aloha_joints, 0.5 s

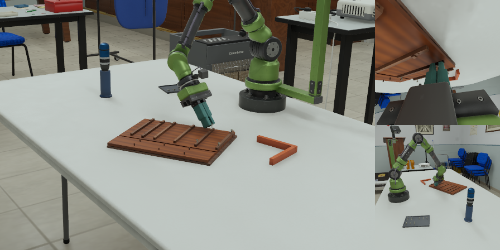R joints 6 33 8 116 28 58 29, 349 132 41, -13 59 -80, -98 -21 0, 6. Camera 1341 1396 598, -55 -76 -33, -81 58 2
[0.112, 0.568, 0.146, 2.020, 0.489, 1.005, 0.510, 0.07]

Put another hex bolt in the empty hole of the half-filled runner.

[0.109, 0.577, 0.149, 2.020, 0.498, 0.994, 0.509, 0.00]
